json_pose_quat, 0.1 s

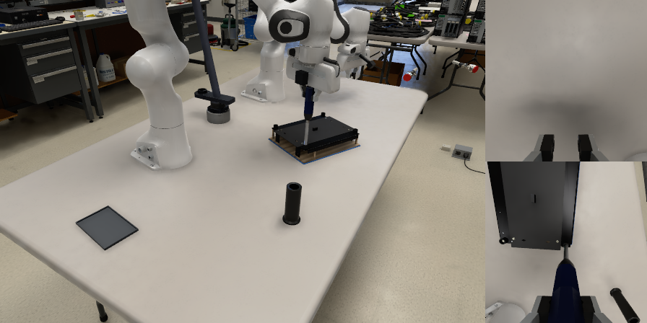R 455 -127 996, 0 0 -100, 92 -40 0, 29. L 401 501 891, 0 1 -100, -34 -94 -1, 24. Camera 842 -1113 1375, -47 72 -51, 84 54 -1
{"right": {"position": [0.455, -0.127, 0.996], "rotation": [0.001, 0.837, 0.547, -0.001], "gripper": 0.029}, "left": {"position": [0.401, 0.501, 0.891], "rotation": [0.003, -0.985, 0.173, -0.001], "gripper": 0.024}}

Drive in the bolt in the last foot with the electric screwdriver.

{"right": {"position": [0.455, -0.127, 0.993], "rotation": [-0.001, 0.837, 0.547, 0.000], "gripper": 0.000}}
